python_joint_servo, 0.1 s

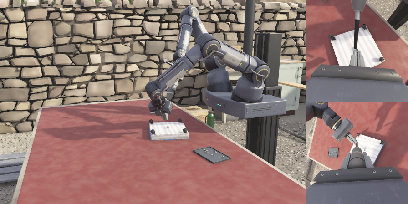R joints -12 27 9 126 7 -1 -4, 437 -2 224, 42 51 -75, 30 -86 -41, 36. L joints 3 64 1 67 10 74 47, 507 90 99, -42 -50 -76, -76 65 0, 2. Torso joints 545. Base. Camera 980 1454 531, -28 -93 -24, -96 29 -2
right.servo_j([-0.207, 0.480, 0.157, 2.192, 0.115, -0.021, -0.072])
right.gripper.move(0.036)
left.servo_j([0.056, 1.125, 0.024, 1.174, 0.181, 1.290, 0.819])
left.gripper.move(0.002)
torso.move(0.545)
base.move(0.000, 0.000, 0.000)

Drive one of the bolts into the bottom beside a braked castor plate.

right.servo_j([-0.212, 0.489, 0.159, 2.212, 0.117, -0.053, -0.070])
right.gripper.move(0.000)
left.gripper.move(0.000)
